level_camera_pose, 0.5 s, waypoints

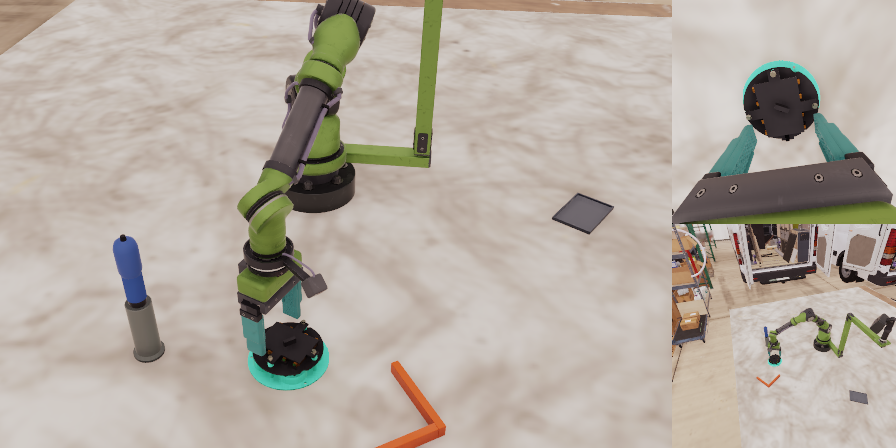R -95 731 742, 0 100 0, -52 0 -85, 80. Camera 787, 0 59 81, 100 0 0
R476683436500600500448500415080

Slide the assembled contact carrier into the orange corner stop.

R476688436500600500448500415074
